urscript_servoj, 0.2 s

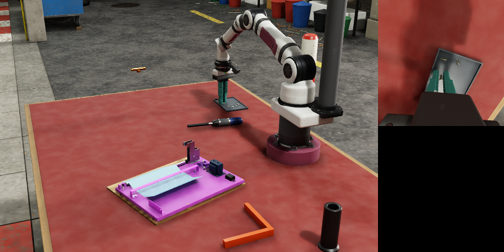R joints 88 64 62 -18 64 -28, 19 -528 776, 0 0 -100, -98 -22 0, 8. Camera 795 1218 1456, -31 -87 -38, -94 34 -2
servoj([1.5311, 1.1104, 1.0797, -0.3109, 1.1227, -0.4852])
rq_move(228)

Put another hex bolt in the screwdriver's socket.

rq_move(238)
